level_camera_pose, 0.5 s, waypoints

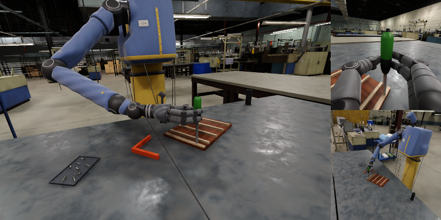R 114 217 592, 98 3 -20, -20 2 -98, 21, tips 0 -22 176, 15 21 178, -15 22 177. Base. Camera 374, -2 31 95, 100 6 0
R528554398598503480480502402021t500500500i500500500m500500500 B500500500

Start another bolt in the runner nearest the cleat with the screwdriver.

R528552398598503480480502402006t500526489i500480493m500480492
